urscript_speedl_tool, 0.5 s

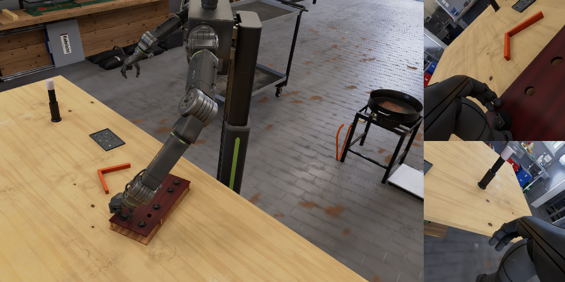R -337 885 1803, 0 100 0, -96 0 -29, 42, tips 12 12 104, 20 67 105, 5 67 105, -8 34 55, -18 33 50. L -219 970 934, -1 100 1, 83 2 -56, 37, tips 13 -14 105, 20 -64 106, 6 -64 106, -8 -34 55, -18 -33 50. Base. Camera 1787, 4 57 82, 100 -8 0

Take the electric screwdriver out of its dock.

speedl(in_tool([0.000, 0.000, 0.000, 0.00, 0.00, 0.00]), a=5) # right
rq_move(122) # right
set_thumb([0.000, 0.000, 0.000]) # right
set_index([0.000, 0.000, 0.000]) # right
set_middle([0.000, 0.000, 0.000]) # right
set_ring([0.000, 0.000, 0.000]) # right
set_little([0.000, 0.000, 0.000]) # right
speedl(in_tool([-0.013, 0.016, -0.047, 0.00, 0.00, 0.00]), a=5) # left
rq_move(120) # left
set_thumb([0.001, 0.005, 0.000]) # left
set_index([0.000, -0.005, 0.000]) # left
set_middle([0.000, -0.006, 0.000]) # left
set_ring([0.000, 0.000, 0.000]) # left
set_little([0.000, 0.000, 0.000]) # left
set_base([0.000, 0.000, 0.000])
